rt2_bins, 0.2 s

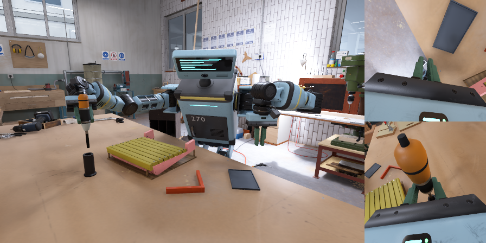R 780 -296 989, 50 66 -56, 80 -61 0, 34. L 499 329 884, 1 0 -100, 34 -94 0, 11. Base. Camera 1365 331 1153, -91 -36 -22, -37 93 0

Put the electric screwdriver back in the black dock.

0 128 128 128 128 128 128 255 128 128 128 128 128 128 228 128 127 127
